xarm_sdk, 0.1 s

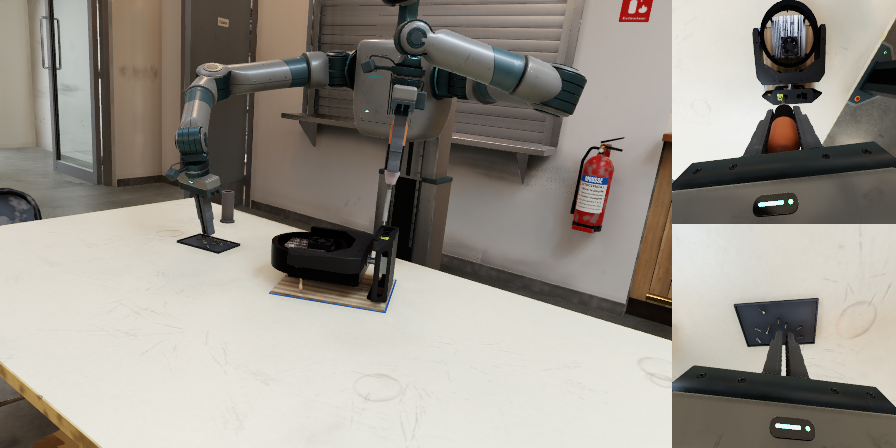R 629 -229 38, -23 1 -97, -6 -100 0, 7. L 596 327 309, 0 -5 -100, -86 -50 2, 35. Base. Camera 1597 917 475, -78 -57 -26, -60 79 8
right.set_servo_cartesian([629.3, -229.5, 38.0, 179.8, 13.3, -3.3])
right.set_gripper_position(47)
left.set_servo_cartesian([596.4, 327.2, 309.0, 178.7, -2.6, -59.8])
left.set_gripper_position(234)
base.move(0.0, 0.0, 0.0)

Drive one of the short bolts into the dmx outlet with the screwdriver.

right.set_servo_cartesian([629.4, -229.5, 38.4, 179.8, 13.2, -3.1])
right.set_gripper_position(56)
left.set_servo_cartesian([594.1, 342.5, 303.8, 179.5, -0.8, -57.1])
left.set_gripper_position(169)
